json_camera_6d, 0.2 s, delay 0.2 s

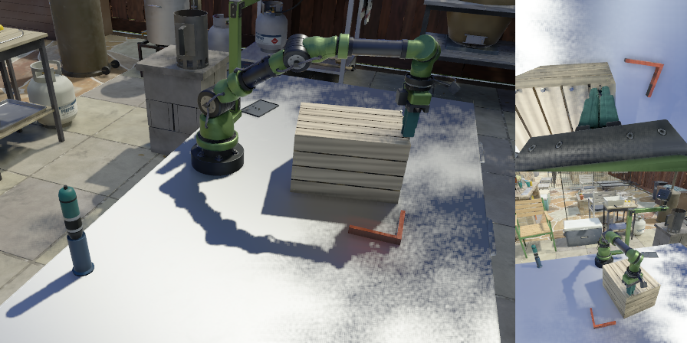R 402 -108 1226, -3 86 50, -2 50 -86, 6. Camera 745, 3 -86 -51
{"arm": {"position": [0.402, -0.108, 1.226], "rotation": [0.999, 0.036, -0.003, -0.020, 0.502, -0.865], "gripper": 0.006}}

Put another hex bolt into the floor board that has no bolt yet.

{"arm": {"position": [0.401, -0.105, 1.227], "rotation": [0.999, 0.036, -0.003, -0.020, 0.501, -0.865], "gripper": 0.000}}
